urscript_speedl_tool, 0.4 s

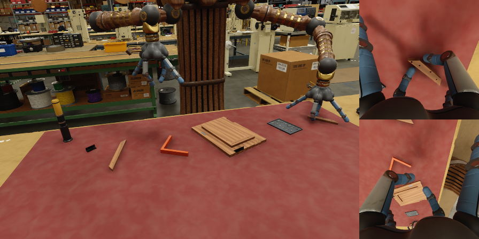R -125 295 1018, 0 100 0, 58 0 81, 38, tips 0 -29 179, 146 0 158, -1 29 179, -146 0 158. L 731 571 1115, 0 100 1, 67 0 75, 38, tips 0 29 179, 146 0 158, 0 -29 178, -146 0 158. Base. Camera 589, -2 44 90, 100 5 0

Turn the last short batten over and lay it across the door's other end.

speedl(in_tool([0.000, 0.000, 0.000, 0.00, 0.00, 0.00]), a=5) # right
rq_move(205) # right
set_thumb([0.000, 0.000, 0.000]) # right
set_index([0.000, 0.000, 0.000]) # right
set_middle([0.000, 0.000, 0.000]) # right
set_ring([0.000, 0.000, 0.000]) # right
speedl(in_tool([-0.001, -0.001, -0.006, 0.00, 0.00, 0.00]), a=5) # left
rq_move(234) # left
set_thumb([0.000, -0.029, 0.000]) # left
set_index([0.000, 0.000, 0.000]) # left
set_middle([0.000, 0.033, 0.001]) # left
set_ring([0.000, 0.000, 0.000]) # left
set_base([0.000, 0.000, 0.000])
